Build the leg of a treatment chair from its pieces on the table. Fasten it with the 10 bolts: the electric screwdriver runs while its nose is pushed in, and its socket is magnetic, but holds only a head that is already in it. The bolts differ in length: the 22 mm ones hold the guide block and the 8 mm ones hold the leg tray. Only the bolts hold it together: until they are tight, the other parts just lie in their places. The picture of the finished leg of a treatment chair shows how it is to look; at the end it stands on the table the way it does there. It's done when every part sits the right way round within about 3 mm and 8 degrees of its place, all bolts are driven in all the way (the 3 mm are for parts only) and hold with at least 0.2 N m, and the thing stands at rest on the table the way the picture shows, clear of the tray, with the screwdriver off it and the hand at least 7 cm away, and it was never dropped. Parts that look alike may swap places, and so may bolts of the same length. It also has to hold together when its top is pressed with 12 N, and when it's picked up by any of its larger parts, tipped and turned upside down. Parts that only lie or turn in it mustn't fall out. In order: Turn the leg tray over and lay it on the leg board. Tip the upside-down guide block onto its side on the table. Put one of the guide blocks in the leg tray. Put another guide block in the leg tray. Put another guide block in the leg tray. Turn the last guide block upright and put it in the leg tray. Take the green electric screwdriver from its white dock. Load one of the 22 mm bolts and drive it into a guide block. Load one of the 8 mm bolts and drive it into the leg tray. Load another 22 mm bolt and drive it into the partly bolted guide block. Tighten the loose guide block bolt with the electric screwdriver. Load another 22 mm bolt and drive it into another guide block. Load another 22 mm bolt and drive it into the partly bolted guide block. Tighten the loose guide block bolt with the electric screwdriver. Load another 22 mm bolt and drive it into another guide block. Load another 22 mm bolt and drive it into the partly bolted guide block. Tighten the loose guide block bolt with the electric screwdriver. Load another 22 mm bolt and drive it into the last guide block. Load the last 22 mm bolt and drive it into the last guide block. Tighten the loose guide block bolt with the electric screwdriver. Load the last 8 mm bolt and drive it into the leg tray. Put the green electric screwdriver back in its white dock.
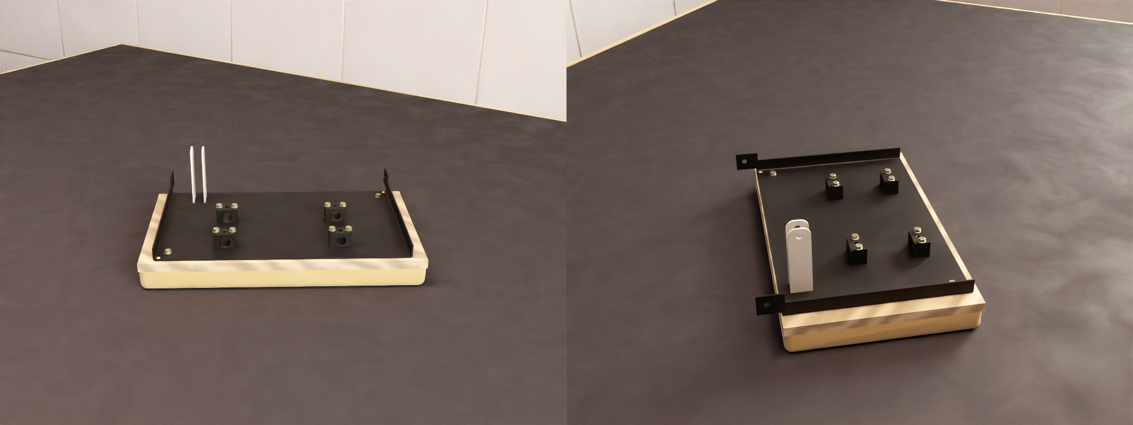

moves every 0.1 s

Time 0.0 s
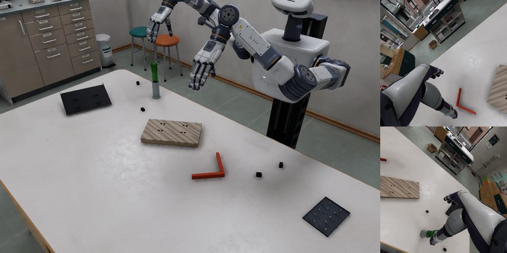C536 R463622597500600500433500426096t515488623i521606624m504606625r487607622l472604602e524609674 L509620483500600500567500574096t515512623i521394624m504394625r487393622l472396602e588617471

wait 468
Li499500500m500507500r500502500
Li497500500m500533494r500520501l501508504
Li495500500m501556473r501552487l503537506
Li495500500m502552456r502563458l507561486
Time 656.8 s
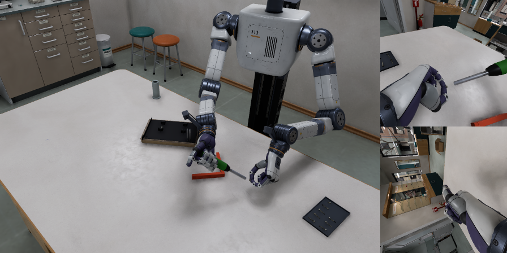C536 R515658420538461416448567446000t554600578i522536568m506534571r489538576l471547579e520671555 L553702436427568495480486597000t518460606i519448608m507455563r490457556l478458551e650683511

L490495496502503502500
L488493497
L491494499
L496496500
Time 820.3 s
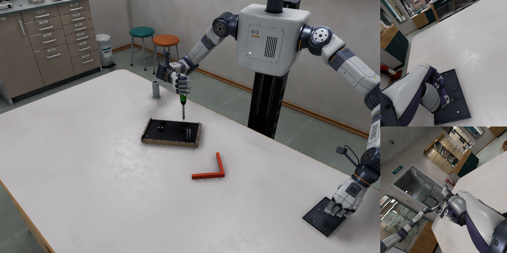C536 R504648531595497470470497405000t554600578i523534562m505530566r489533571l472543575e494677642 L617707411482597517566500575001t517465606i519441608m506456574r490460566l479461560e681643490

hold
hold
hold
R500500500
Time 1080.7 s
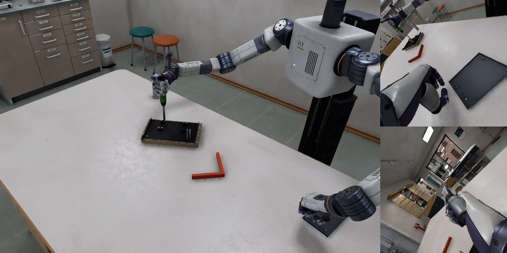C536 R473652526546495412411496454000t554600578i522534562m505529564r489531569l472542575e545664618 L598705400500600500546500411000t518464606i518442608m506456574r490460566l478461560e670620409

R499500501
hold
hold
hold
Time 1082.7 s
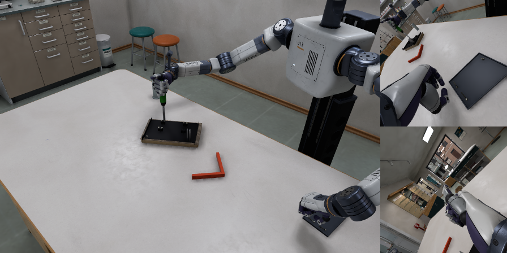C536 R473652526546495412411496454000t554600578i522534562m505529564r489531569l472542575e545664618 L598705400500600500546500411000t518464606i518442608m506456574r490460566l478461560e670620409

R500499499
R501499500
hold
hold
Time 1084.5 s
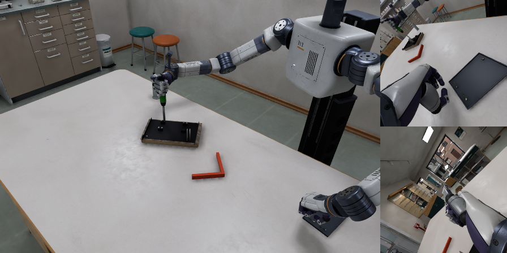C536 R473652526546495412411496454000t554600578i522534562m505529564r489531569l472542575e545664617 L598705400500600500546500411000t518464606i518442608m506456574r490460566l478461560e670620409

hold
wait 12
R500501500
R500503500499500500500
R500504500499500499500
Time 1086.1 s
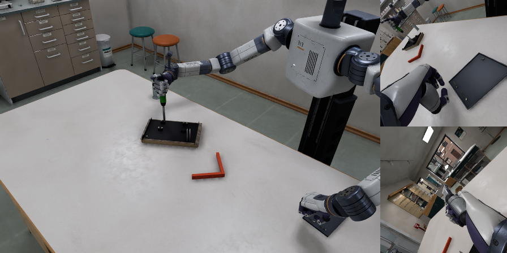C536 R473652526546495412411496454000t554600578i522534562m505529564r489531569l472542575e545664617 L598705400500600500546500411000t518464606i518442608m506456574r490460566l478461560e670620409

R500506500499500499500
R500507500
R500508500
R499508499499500499500
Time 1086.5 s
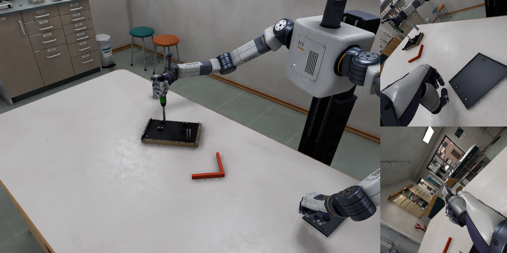C536 R473652526546494411411495454000t554600578i522534562m505529564r489531569l472542575e545665617 L598705400500600500546500411000t518464606i518442608m506456574r490460566l478461560e670620409

hold
hold
hold
R500506500
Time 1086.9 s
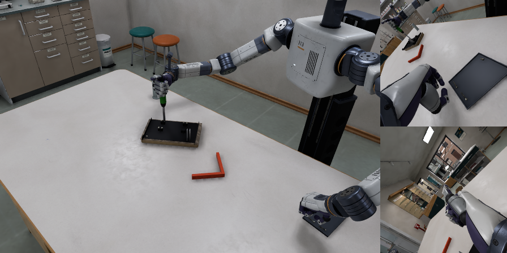C536 R473653526546494411411495454000t554600578i522534562m506529564r489531569l472542575e545665616 L599705400500600500546500411000t518464606i518442608m506456574r490460566l478461560e670620409

hold
hold
L499500500
hold
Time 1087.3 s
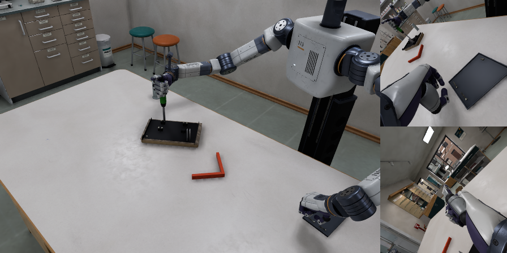C536 R473653526546494411411495454000t554600578i522534562m506529564r489531569l472542575e545665617 L599705400500600500546500411000t518464606i518442608m506456574r490460566l478461560e670620409

hold
hold
hold
hold
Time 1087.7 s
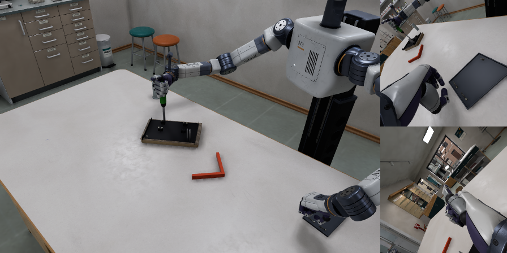C536 R473653526546494411411495454000t554600578i522534562m506529564r489531569l472542575e545665617 L598705400500600500546500411000t518464606i518442608m506456574r490460566l478461560e670620409

R499505500
hold
hold
hold
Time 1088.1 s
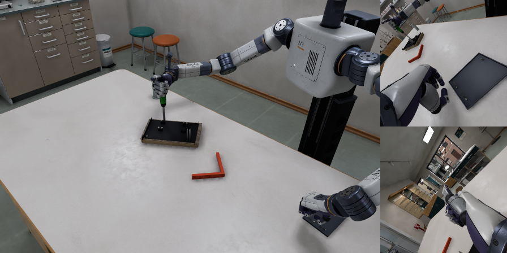C536 R473653526546494411411495454000t554600578i522534562m506529564r489531569l472542575e545665616 L598705400500600500546500411000t518464606i518442608m506456574r490460566l478461560e670620409

R500505500
hold
hold
hold
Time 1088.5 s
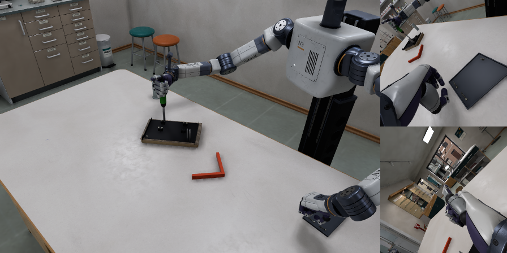C536 R473653526546494411411495454000t554600578i522534562m506529564r489531569l472542575e545665617 L598705400500600500546500411000t518464606i518442608m506456574r490460566l478461560e670620409

hold
hold
hold
hold
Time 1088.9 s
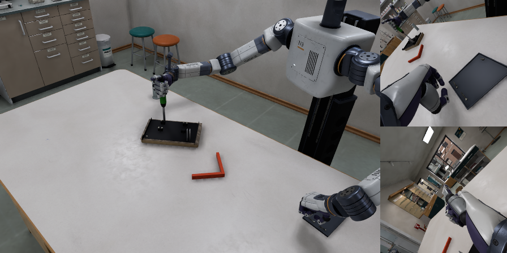C536 R473653526546494411411495454000t554600578i522534562m506529564r489531569l472542575e545665617 L598705400500600500546500411000t518464606i518442608m506456574r490460566l478461560e670620409

hold
hold
hold
Ri499502501m500502501r500502500
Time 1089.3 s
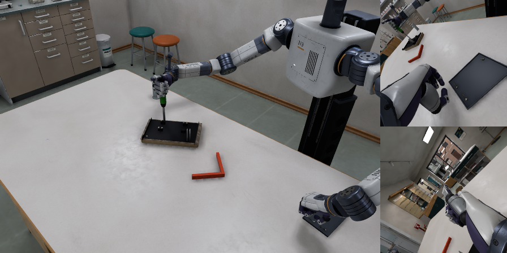C536 R473653526546494411411495454000t554600578i522534562m506529564r489531569l472542575e545665617 L598705400500600500546500411000t518464606i518442608m506456574r490460566l478461560e670620409

R500506500
R500507500i500501499m500503495r500501496
R500508500
R500508500
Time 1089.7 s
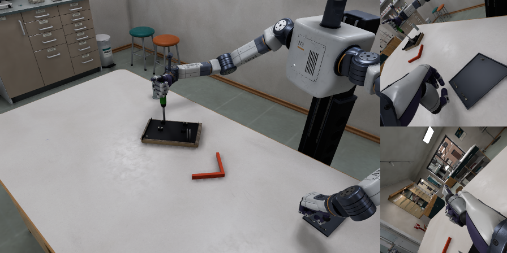C536 R473654526546494411411495454000t554600578i523535562m506529564r489531570l472542575e545665616 L598705400500600500546500411000t518464606i518442608m506456574r490460566l478461560e670620409

hold
R499507500499500498500i499501499
hold
hold
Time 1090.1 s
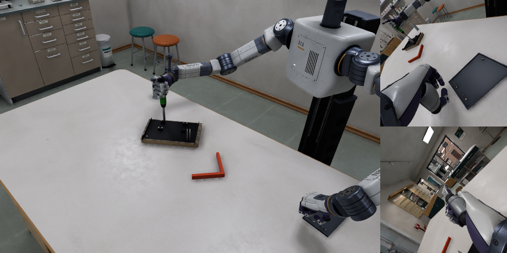C536 R473654526546494411411495454000t554600578i523535562m506529563r489531569l472542575e545665616 L599705400500600500546500411000t518464606i518442608m506456574r490460566l478461560e670620409

hold
R500507500
hold
hold
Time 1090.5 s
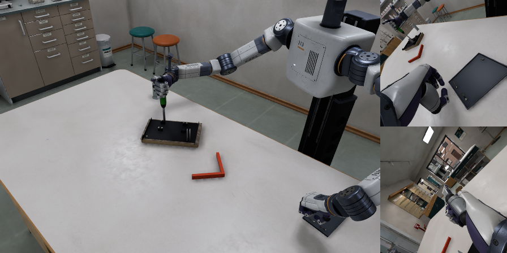C536 R473654526546494411411495454000t554600578i523535562m506529563r489531569l472542575e545665616 L599705400500600500546500411000t518464606i518442608m506456574r490460566l478461560e670620409

hold
R499507499
hold
hold
